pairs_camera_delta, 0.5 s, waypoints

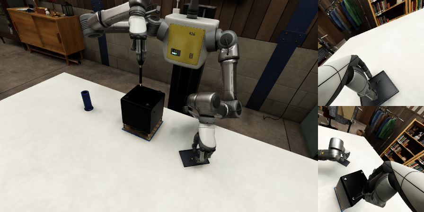R -76 -211 680, -8 78 62, 8 63 -77, 27, tips 15 27 134, 26 70 136, 6 70 135, -12 47 60. L 153 208 674, -21 78 59, -13 -62 77, 6, tips 17 -35 122, 18 -67 124, 7 -47 80, -11 -44 71. Base. Camera 599, 7 -78 -62

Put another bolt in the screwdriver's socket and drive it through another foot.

R: position x=+0 y=+4 z=+2 grip=-15 thumb thumb_x=+5 thumb_y=+30 thumb_z=-10 index index_x=-2 index_y=-15 index_z=-5 middle middle_x=-1 middle_y=-15 middle_z=-7 ring ring_x=+0 ring_y=+0 ring_z=+0 | L: position x=+0 y=+0 z=+0 grip=-1 thumb thumb_x=+0 thumb_y=+0 thumb_z=+0 index index_x=+0 index_y=+0 index_z=+0 middle middle_x=+0 middle_y=+0 middle_z=+0 ring ring_x=+0 ring_y=+0 ring_z=+0 | base forward=+0 left=-1 turn_left=+0.0
